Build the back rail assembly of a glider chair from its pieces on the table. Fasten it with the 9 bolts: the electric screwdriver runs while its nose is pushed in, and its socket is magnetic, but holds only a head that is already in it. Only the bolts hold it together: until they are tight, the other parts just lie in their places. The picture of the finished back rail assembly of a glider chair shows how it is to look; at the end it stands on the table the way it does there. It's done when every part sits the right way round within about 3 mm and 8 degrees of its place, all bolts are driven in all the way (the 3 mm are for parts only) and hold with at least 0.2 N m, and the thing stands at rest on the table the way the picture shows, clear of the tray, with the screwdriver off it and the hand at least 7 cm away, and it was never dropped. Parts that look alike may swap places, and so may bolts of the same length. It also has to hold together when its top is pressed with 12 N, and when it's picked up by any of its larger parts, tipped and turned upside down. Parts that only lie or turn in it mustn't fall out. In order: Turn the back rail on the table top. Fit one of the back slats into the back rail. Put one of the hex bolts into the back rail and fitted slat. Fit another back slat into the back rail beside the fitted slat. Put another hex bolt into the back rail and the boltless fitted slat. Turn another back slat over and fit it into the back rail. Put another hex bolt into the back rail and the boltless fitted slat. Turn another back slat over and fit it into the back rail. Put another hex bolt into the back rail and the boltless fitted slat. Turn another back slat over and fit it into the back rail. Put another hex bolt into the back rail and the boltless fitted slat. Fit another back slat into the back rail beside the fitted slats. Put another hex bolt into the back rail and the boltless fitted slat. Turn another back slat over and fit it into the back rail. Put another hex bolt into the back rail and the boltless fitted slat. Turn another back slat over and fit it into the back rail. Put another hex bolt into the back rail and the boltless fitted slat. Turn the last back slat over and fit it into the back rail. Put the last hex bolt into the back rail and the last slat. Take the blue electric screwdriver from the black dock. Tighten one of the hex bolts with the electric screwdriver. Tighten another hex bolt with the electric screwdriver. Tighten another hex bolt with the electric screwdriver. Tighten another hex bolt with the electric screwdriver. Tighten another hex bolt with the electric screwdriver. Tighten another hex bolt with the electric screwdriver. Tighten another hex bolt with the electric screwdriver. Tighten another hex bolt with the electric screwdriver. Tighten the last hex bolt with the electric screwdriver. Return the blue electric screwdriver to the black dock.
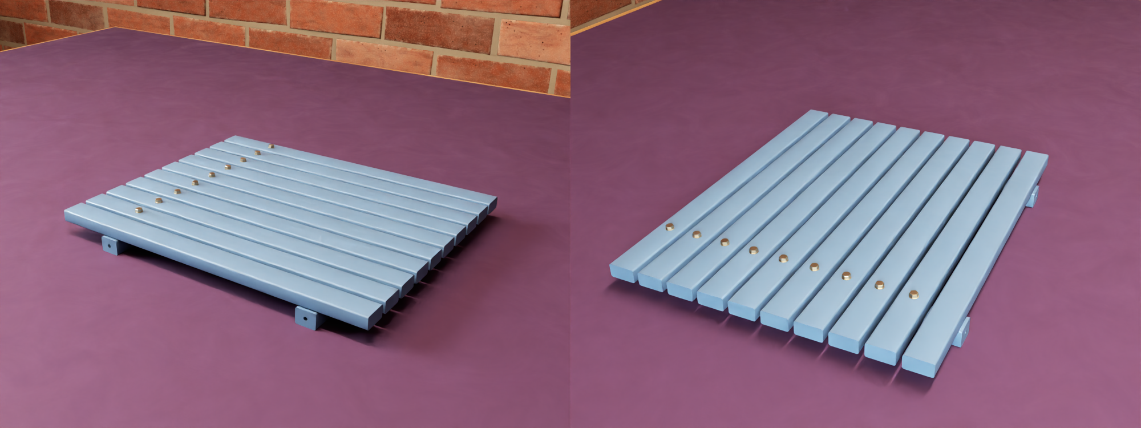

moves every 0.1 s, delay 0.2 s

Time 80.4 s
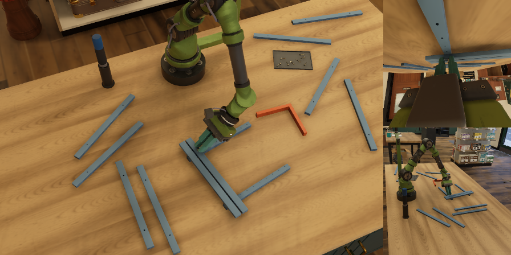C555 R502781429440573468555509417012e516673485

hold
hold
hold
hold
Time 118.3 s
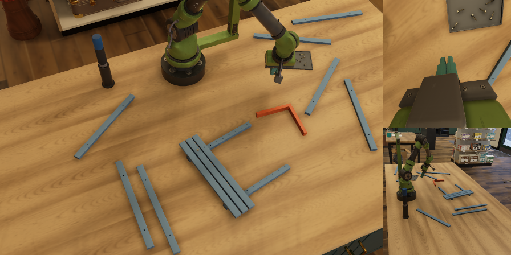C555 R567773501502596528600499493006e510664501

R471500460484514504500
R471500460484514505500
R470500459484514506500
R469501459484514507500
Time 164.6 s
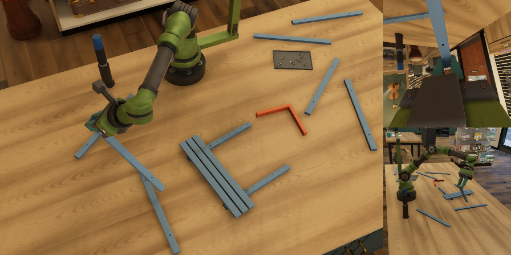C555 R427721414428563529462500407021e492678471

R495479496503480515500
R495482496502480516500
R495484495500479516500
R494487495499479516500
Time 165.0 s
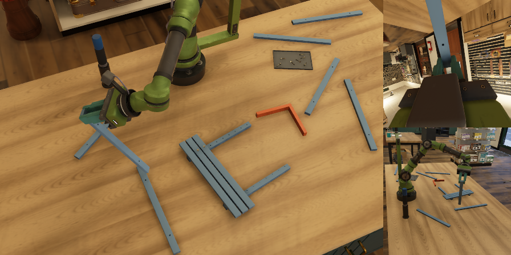C555 R425711413409541506493500400021e496669482

R493489496498480516500
R494492496497481517500
R494495496496481517500
R494499496494482518500
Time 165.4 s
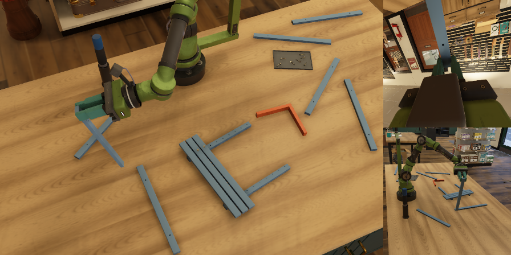C555 R422706411404516476525500403021e497664492

R493504496492484519500
R494512496491487519500
R496519497490489519500
R505521501491492515500
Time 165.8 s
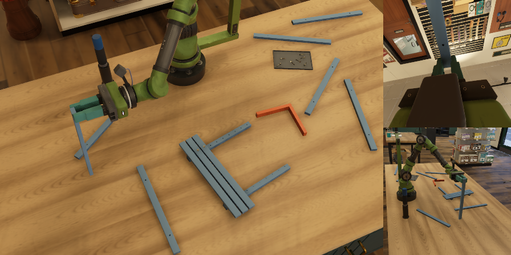C555 R419709409413486453547500412021e498666488

R515521508493495510500
R523519515
R530516520501500499500
R533517521505500493500
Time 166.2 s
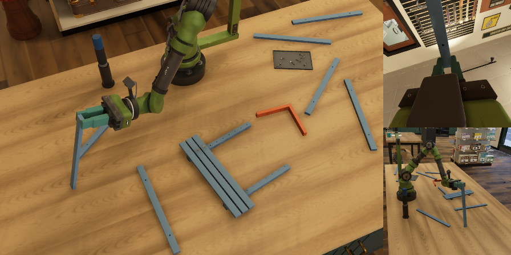C555 R424718412421467448555500416021e505676476

R533520520509500487500
R532521520512501482500
R530522520514501479500
R529525519515500477500
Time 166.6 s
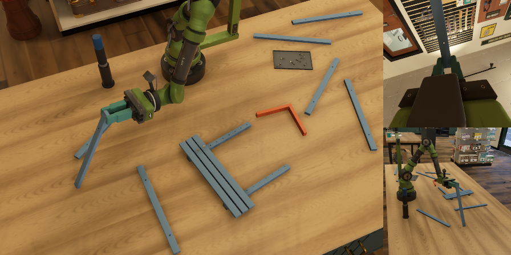C555 R439726422417486446554500416021e506667489

R529528519515500477500
R527531518515500477500
R525531516515500477500
R523532515515500477500
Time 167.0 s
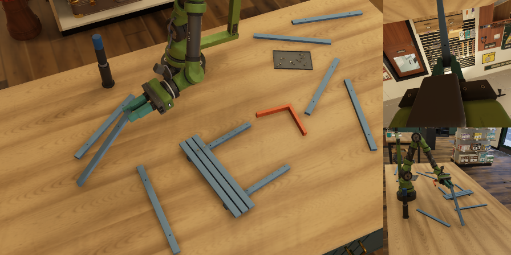C555 R452738430419527448554500416021e498659506

R521532515515500477500
R520533514515500476500
R519534513515500476500
R517535511516500477500
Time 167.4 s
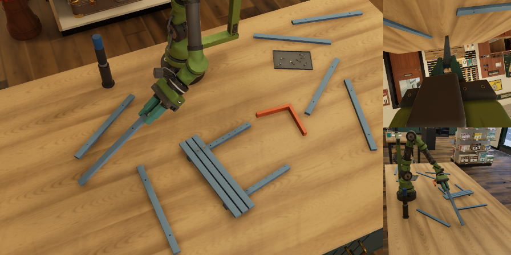C555 R462752437435563458555500416021e493658513

R515536510516500477500
R511538509515500477500
R508539507514500477500
R507536505514500479500e488509465
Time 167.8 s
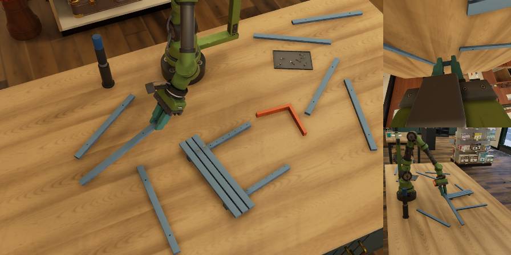C555 R468768441462589475555501417021e493659507

R505533504513501481500
R504528503510501483500
R504523503508500486500
R503517502506500490500
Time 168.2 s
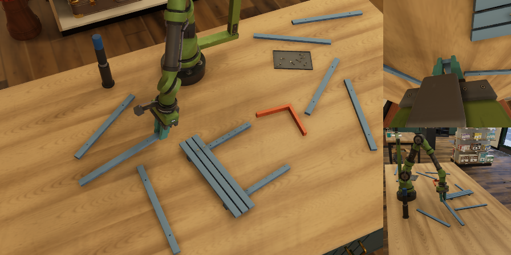C555 R470783443489599493555500416021e487664492

R502511501505500493500
R501506501503500496500
R501502501501500498500
hold
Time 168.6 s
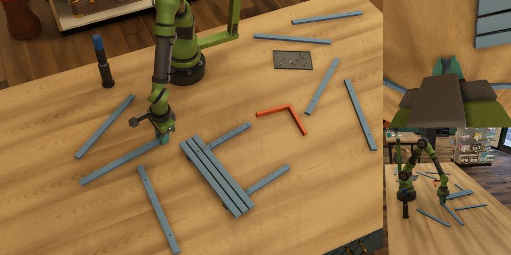C555 R471788443499600499555500416021e482667486

hold
hold
R500500500500500500517
hold
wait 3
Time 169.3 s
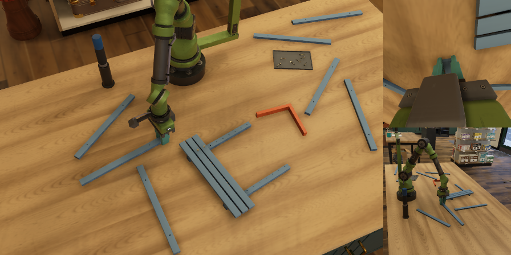C555 R471788443500600499555500416022e481667486

hold
hold
R500498500
R500495500
R500490500500503500500
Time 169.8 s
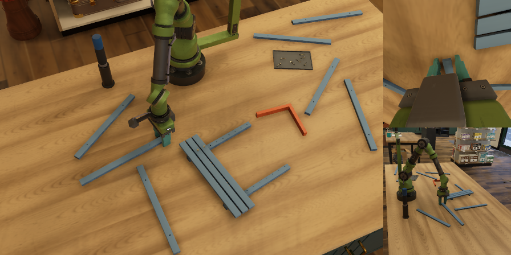C555 R471788443500600499555500416038e481667487

R500486500500507500500
R499486500500513500500
R498488499500521500500
R498491498500527500500
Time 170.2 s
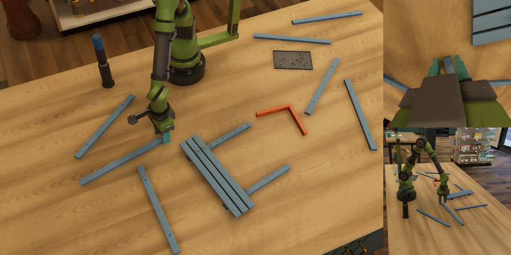C555 R471783443500600499548500412038e483664491

R498494497500531500500
R498496497500533500500
R497497498501533500500
R497498498500533500500
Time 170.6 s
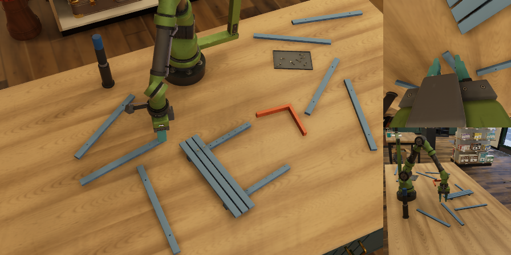C555 R470780442500600499507499400038e485664492

R497499498500534500500
R497499498500534500500
R497499498500533500500
R498500498500533500500e509502496
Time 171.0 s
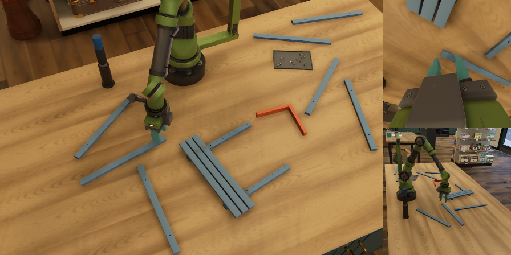C555 R469779441500600500456500410038e487664491

R498500498500533500500
R497500499500533500500
R497500499500534500500
R498500499500534500500
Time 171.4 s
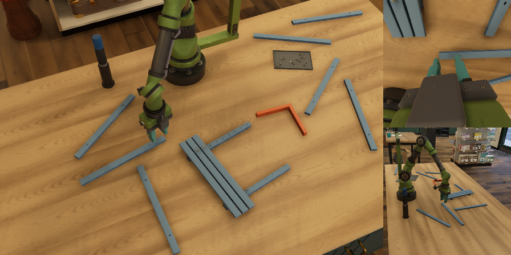C555 R468779440500600500418500443038e490665489

R498500498500533500500
R497501498500533500500
R497501498500533500500
R497501498500533500500
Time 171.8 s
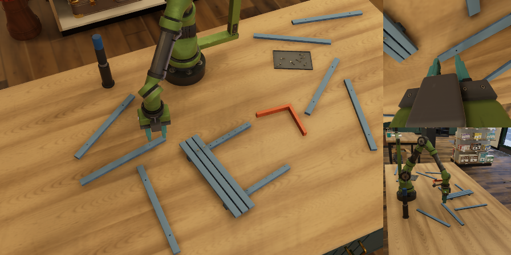C555 R467779440500600500400500492038e493666488

R497501499500534500500
R497501498500534500500
R497501498500533500500
R498501498500531500500
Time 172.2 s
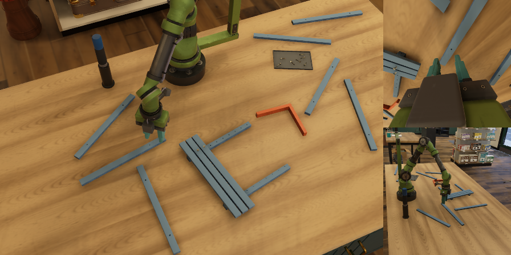C555 R465779439500600500410500543038e496668485

R498501498500527500500e510505495
R498501499500520500500
R499500500500513500500
R500500500500508500500
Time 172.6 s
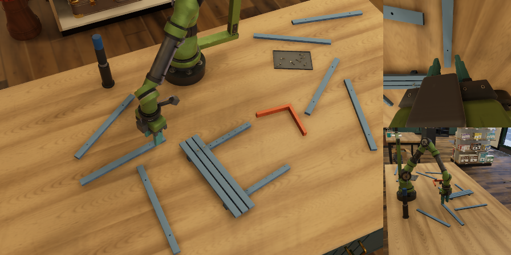C555 R464780438500600500437500578038e500669483

hold
hold
hold
hold
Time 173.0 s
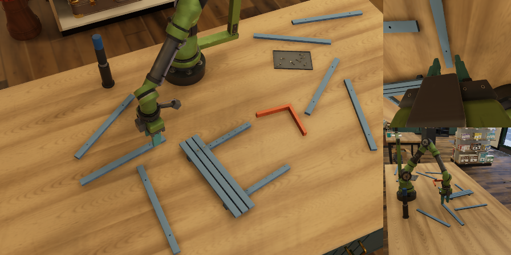C555 R464780438500600500445500584038e500670483

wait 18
R498500499
R494502497
R489505493
R483506488
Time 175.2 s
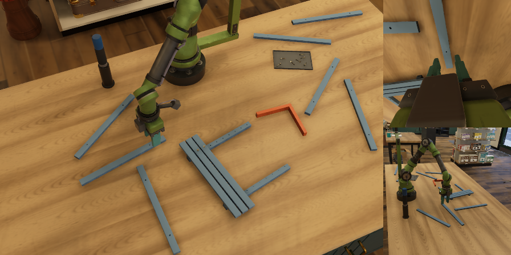C555 R463780438500600500445500584038e500670482

R478507486
R479509488
R484511490
R492510494
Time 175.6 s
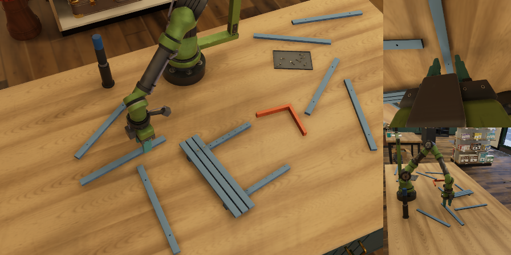C555 R454784432500600501445500584038e495675474

R497508498
hold
hold
R501500500500500500497
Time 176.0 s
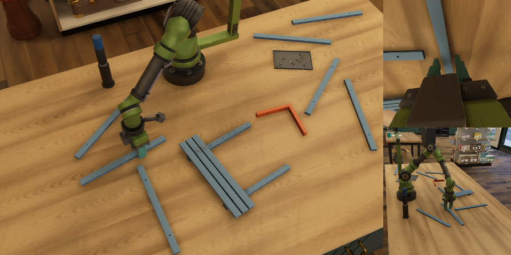C555 R452787431500600500445500584038e494678471

hold
hold
R500500500500500500497
hold
R500500500500500500497
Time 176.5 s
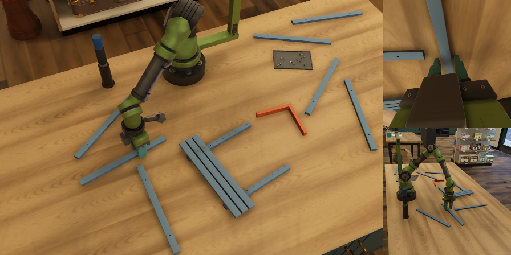C555 R452787431500600500445500584032e494678471

hold
R500500500500500500497
hold
R500500500500500500497
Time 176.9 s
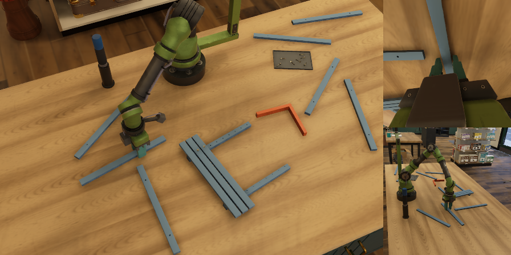C555 R452787431500600500445500584026e494678471

hold
R500500500500500500497
hold
R500500500500500500497
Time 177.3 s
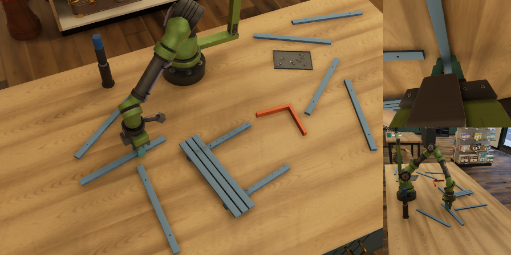C555 R452787431500600500445500584021e494678471

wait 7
R499498500
R499494500
R500488500
R500481500
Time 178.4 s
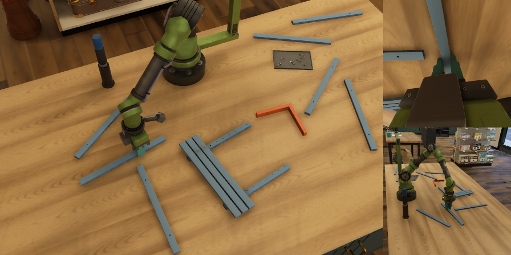C555 R452786431500600500445500584021e494677472

R502476499500499500500
R505474499500496501500
R513475498501490502500
R523480498503484502500
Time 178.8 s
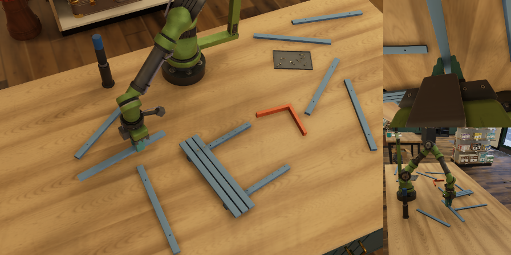C555 R453776430500600500443500582021e495673477

R532486497504477503500
R539491497504471504500
R543495498504468505500
R545498498503468506500
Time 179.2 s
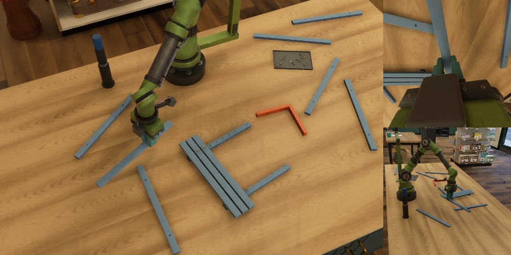C555 R467769429494600504419493558021e501669484

R546499497502468506500e520498512
R548500496502467506500
R547501496501467506500
R546503496500468506500
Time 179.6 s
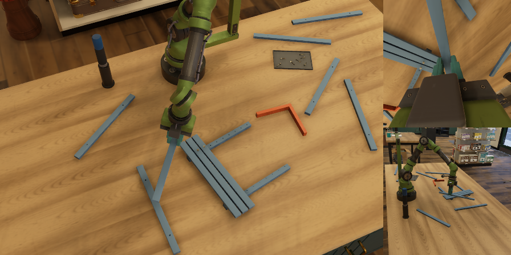C555 R487769428483598502402483511021e509668490

R545505496499469506500
R543507496498470506500
R536509497498475504500
R526511498498482503500
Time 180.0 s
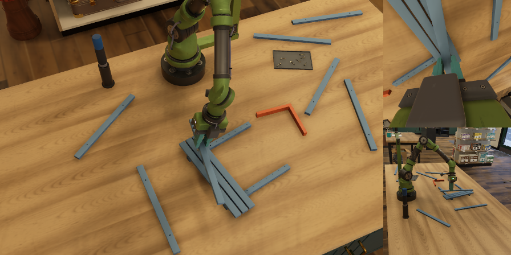C555 R507771426475596491411473464021e516669494

R516511499499489502500
R508508499499495500500
R503505499
R500502500500500500500
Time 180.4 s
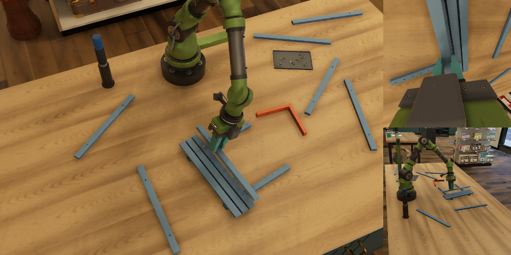C555 R516775426474595484420470448021e520670494

hold
hold
hold
hold
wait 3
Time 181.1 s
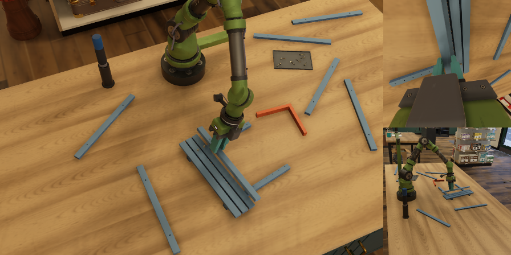C555 R516776426474595484420470448021e520671493

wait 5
R501502500
R503506501
R504510503
R504511503
R503509502
R502507502
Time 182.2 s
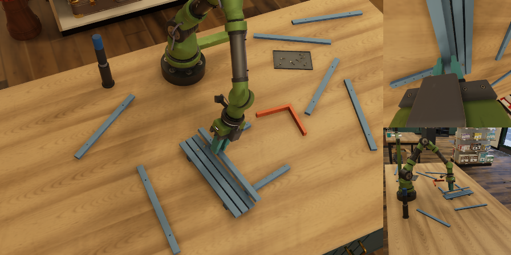C555 R517779426474595484420470448021e522672492

R501504501
R500502501
R500502500
hold
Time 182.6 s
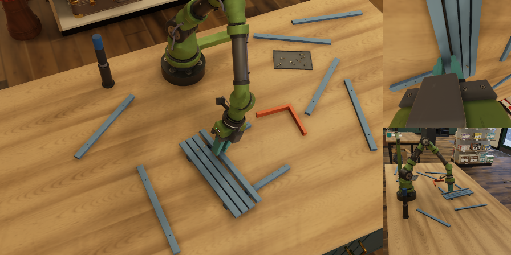C555 R518782427474595484420470448021e523673492

R499501499
R499502500500500500507
R500502500
hold
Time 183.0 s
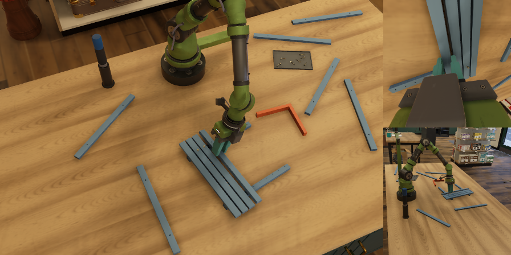C555 R517782427474595484420470448021e523673491

hold
hold
hold
hold
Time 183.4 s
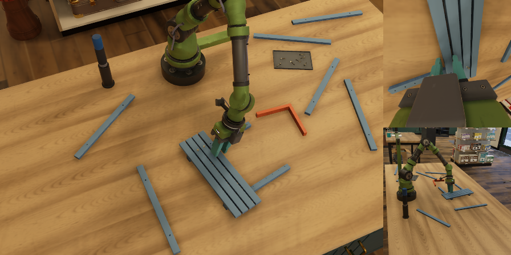C555 R517783427474595484420470448028e523673491

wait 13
R500497500
R501492501500499500483
R505487505499497499500
R510485511499494498500
R516485520498488497500
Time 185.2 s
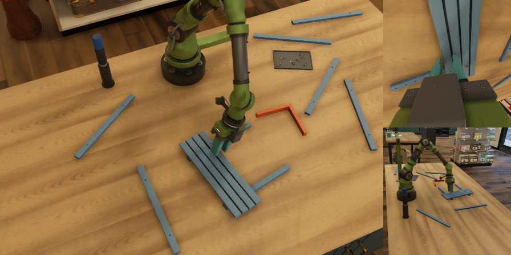C555 R518780428475595483421470447025e522671493

R523487528498483495500
R529492533498480493500
R532496537498478492500
R534497538498476492500
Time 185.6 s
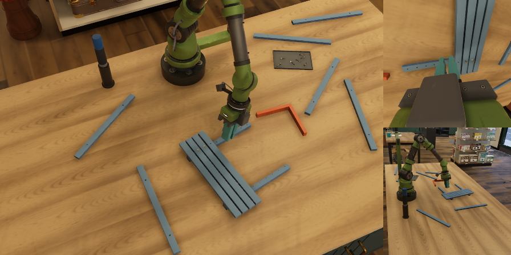C555 R528774439488596475434473430011e514664504

R536497539499476492500
R535498540500476492500
R534499540501476491500
R534500539502476491500
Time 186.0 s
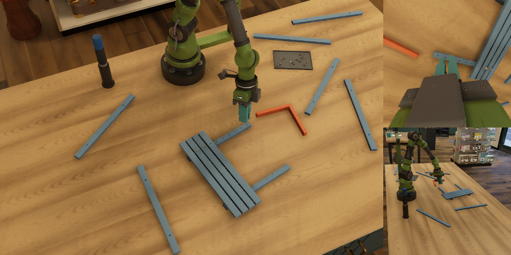C555 R544773457509596472461478411011e505660513

R534499539503476492500
R533499539503476492500
R533500538504475492500
R534499538505475493500
